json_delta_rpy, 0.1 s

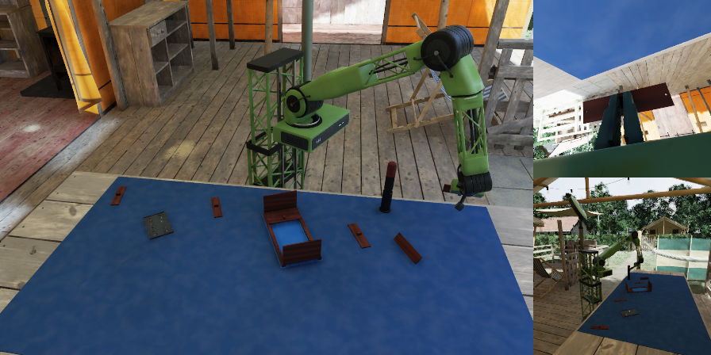R 790 48 100, -22 66 -71, -95 -32 0, 7. Base. Camera 1024 -1462 1097, -53 64 -56, 79 62 -3

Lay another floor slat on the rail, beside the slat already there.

{"arm": {"position": {"x": 0.0, "y": 0.3, "z": 7.3}, "grip": 0.00}}
